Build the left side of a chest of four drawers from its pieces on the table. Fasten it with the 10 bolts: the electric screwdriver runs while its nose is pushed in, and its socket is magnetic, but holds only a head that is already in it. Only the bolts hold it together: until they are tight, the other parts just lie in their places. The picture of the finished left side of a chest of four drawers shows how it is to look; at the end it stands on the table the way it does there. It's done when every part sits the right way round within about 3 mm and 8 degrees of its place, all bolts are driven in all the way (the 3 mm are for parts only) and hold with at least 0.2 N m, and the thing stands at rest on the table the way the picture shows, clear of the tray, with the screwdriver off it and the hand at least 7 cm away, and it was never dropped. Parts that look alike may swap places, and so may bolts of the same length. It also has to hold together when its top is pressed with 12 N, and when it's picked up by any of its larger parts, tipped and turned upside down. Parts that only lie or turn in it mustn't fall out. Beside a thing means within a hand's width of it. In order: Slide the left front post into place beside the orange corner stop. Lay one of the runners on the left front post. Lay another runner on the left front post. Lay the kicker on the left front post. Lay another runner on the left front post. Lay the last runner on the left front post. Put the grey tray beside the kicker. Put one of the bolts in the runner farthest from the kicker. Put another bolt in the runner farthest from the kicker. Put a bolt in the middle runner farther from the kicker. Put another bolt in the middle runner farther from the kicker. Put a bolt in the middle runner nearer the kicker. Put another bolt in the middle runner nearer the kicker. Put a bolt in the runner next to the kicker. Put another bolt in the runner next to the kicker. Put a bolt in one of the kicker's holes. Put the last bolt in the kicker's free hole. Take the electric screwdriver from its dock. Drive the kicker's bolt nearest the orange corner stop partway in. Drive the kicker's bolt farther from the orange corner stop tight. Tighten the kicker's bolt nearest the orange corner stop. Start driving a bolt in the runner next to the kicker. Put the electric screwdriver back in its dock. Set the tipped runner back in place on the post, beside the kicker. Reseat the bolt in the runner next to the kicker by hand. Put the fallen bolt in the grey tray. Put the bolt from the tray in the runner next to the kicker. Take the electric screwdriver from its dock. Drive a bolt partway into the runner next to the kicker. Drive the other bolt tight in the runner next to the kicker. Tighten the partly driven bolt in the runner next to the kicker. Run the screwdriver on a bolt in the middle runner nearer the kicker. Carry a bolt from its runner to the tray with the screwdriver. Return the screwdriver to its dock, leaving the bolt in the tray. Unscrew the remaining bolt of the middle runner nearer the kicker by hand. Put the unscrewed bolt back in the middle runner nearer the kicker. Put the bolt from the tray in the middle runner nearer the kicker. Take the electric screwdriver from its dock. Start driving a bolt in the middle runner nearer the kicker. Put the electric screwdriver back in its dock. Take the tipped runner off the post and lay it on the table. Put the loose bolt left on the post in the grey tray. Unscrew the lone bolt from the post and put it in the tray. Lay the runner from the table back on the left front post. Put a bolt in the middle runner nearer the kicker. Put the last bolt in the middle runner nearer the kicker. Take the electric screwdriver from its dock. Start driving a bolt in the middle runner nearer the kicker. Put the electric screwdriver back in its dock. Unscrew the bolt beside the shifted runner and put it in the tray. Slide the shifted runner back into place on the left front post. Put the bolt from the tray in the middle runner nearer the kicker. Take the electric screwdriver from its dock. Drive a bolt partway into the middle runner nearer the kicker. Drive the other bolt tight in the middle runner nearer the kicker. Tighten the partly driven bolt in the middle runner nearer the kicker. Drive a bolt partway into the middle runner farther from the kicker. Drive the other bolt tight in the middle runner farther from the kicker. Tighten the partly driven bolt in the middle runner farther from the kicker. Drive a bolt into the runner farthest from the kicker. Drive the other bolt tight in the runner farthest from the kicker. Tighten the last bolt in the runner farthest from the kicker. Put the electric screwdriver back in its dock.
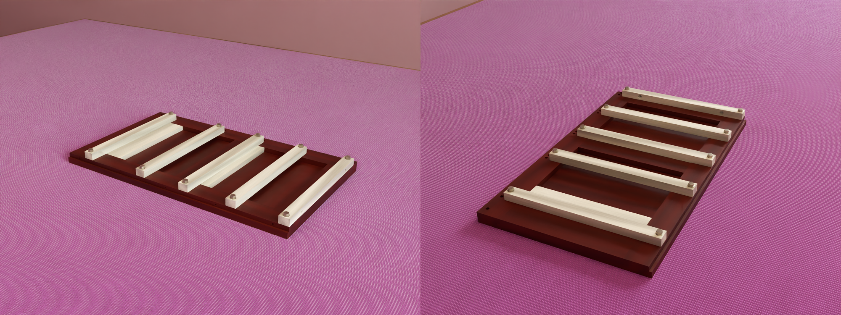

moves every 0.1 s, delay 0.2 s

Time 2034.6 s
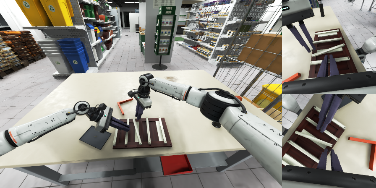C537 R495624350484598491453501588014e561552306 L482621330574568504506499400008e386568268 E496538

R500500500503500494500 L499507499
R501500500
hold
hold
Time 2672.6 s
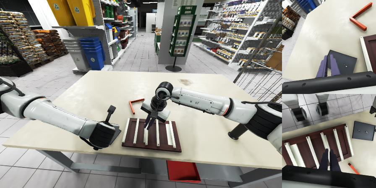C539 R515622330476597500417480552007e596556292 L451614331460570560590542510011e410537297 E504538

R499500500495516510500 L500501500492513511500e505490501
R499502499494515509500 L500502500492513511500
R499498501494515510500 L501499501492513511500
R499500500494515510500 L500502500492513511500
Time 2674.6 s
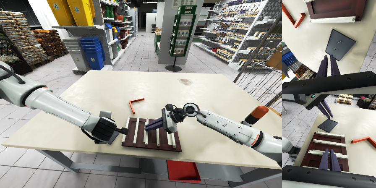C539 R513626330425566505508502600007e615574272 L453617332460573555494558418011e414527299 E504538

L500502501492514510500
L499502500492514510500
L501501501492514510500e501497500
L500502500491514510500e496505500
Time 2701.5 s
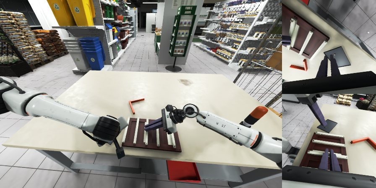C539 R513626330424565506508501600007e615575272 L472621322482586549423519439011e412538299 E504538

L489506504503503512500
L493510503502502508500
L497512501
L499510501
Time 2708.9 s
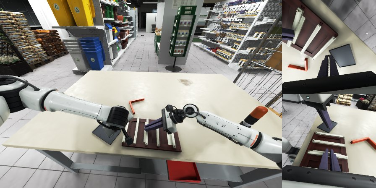C539 R513626330424565506508501600007e615575272 L478622330482589542429519432006e416539301 E504538

L524499511493491486500
L525499511492490486500
L525499512492490487500
L524500512491490487500
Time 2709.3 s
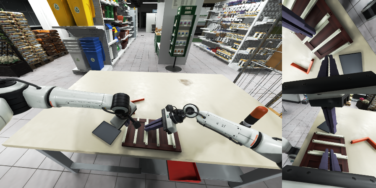C539 R513626330424565506508501600007e615575272 L488621336497595532445525420006e416542301 E504538

L524499511491490487500
L524498511490490488500
L524498511490490489500
L524498511490490489500
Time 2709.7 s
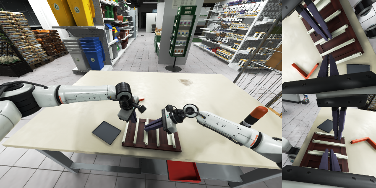C539 R513626330424565506508501600007e615575272 L498620341512597519463522410006e419546302 E504538

L523497512489490489500
L523498512488490490500
L522500510490491491500
L518502508492492492500
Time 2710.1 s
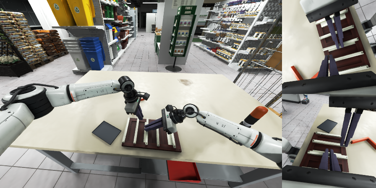C539 R513626330424565506508501600007e615575272 L508618347526596506481511403006e425550303 E504538

L512505506494494495500
L506509503
L502510501499500499500
L500507501500500499500
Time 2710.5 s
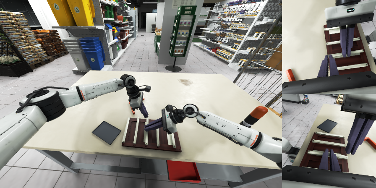C539 R513626330424565506508501600007e615575272 L516619351536593497493500400006e432553304 E504538

L500504500
L500503500
hold
L499502501
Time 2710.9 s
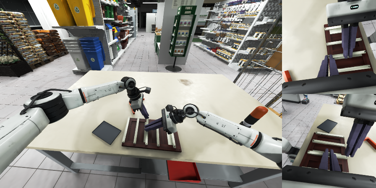C539 R513626330424565506508501600007e615575272 L516622351538593497494499400006e432555304 E504538

hold
L500501500
hold
hold
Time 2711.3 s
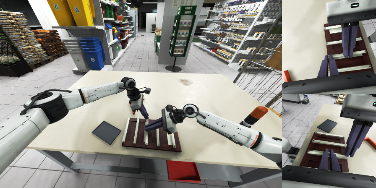C539 R513626330424565506508501600007e615575272 L516622351538593497494499400006e432556304 E504538

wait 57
L500501501
L500503501
L501504500
L500504500
L500503500
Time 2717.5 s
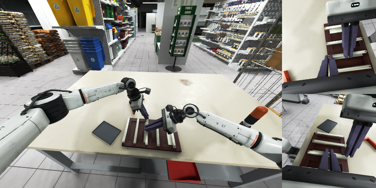C539 R513626330424565506508501600007e615575272 L516623351538593497493499400006e433556304 E504538

hold
L500503501
hold
L500504501
L500504500
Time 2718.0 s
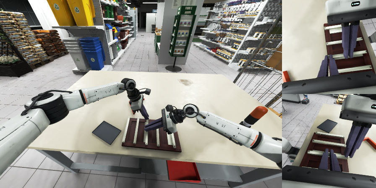C539 R513627330424565506508501600007e615575272 L516624351538593497493499400006e433556304 E504538

hold
L500502501500500500500
L500502501500500497500
L500502501499500493500
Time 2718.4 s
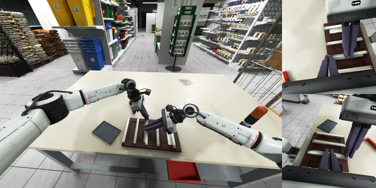C539 R513626330424565506508501600007e615575272 L517624351538592497494499400006e433556304 E504538

L500502500499500489500
L500502500499500487500
L499502501498500487500
L499502501498500487500
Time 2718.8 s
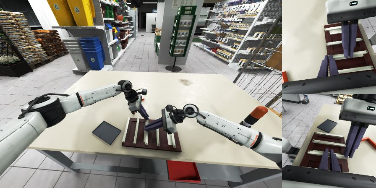C539 R513627330424565506508501600007e615575272 L516624351547588496494499400006e428560302 E504538

L499502501499500488500
L499502501500500491500
L499502501500499495500
hold
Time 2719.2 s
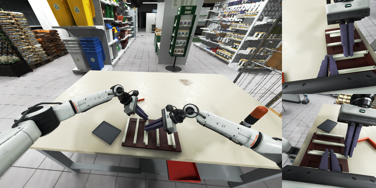C539 R513626330424565506508501600007e615575272 L515625351563577494493498400006e423567298 E504538

L500500501500500500500
hold
hold
hold
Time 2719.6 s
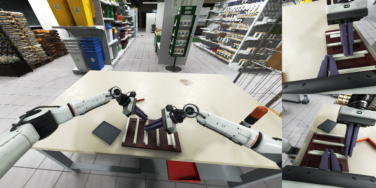C539 R513626330424565506508501600007e615575272 L515625351567574495494499400006e421568297 E504538

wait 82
E488500
E463500
E436500
E424500
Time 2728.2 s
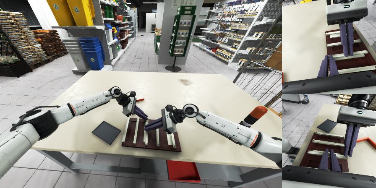C539 R512626330424565506508501600007e614575273 L515625351567574495494499400006e421568297 E503538

E436500
L499501501
hold
hold
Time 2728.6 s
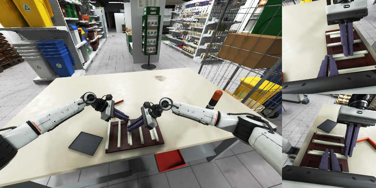C539 R483628327425565487483501599007e596576296 L481627348566575511518499402006e403570272 E488538

hold
hold
hold
hold
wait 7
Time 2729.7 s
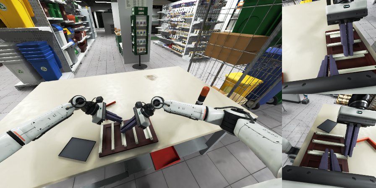C538 R473624325426565481476501597007e588572302 L468622345565574516525499403006e397565265 E484538

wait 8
L500502500500500500514
L500502500500500500505
hold
hold
hold
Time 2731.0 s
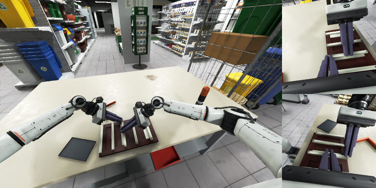C538 R473624325426565481476501597007e588572302 L468622345565574516525499403009e397566265 E484538

hold
R502507499 L499500501
R503499499500500498500 L497494500
R504488499500500498540 L495487499
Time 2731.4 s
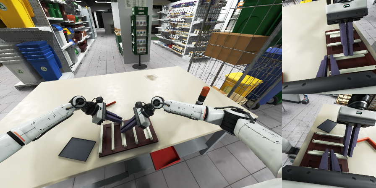C538 R473623325426565481476501597007e588572302 L468623345565574516525499403011e397566264 E484538

R510473503500501499540 L488478497
R520465506500503500540 L481473495
R531464508500504500540 L477474493e483484491
R537467509500504500540 L477477494
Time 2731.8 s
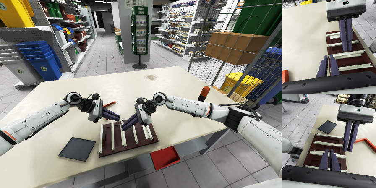C538 R476616325427566482478501597007e590569302 L464615344565574516525499403011e394563263 E484538

R539467510500504500534 L482483495
R540467509500504501500 L488489497
R540467509500504501500 L494495498
R540467509499503500500
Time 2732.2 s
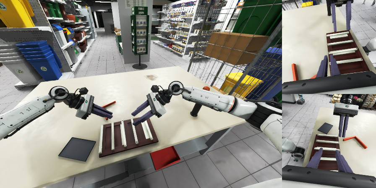C538 R493601329426566488484501599064e604560298 L456606342565574516525499403011e387557259 E484538

R539467510499503500500 L500500500
R539468511500504500500
R539468510500504500500
R539467510500504500500
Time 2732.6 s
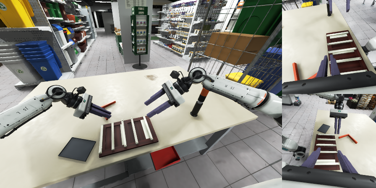C538 R510586333425566492490501600071e615552290 L455606342565574516525499403011e387557259 E484538

R539467510500504501500
R539468510500505501500
R539469510499505500500
R540471510499504500500
